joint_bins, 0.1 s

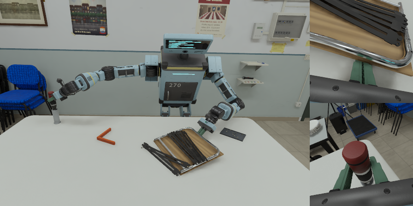R joints 94 83 -73 52 -148 72 89, 322 -940 186, -25 -83 -50, -96 28 0, 37. L joints 64 32 -51 104 -123 54 -11, 536 50 21, 35 -65 -68, -87 -49 2, 2. Torso joints 381. Base. Camera 1504 -263 654, -92 3 -38, 3 100 2

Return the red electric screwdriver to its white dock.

128 128 128 128 128 128 128 0 128 128 128 128 128 128 128 0 128 128 128 128
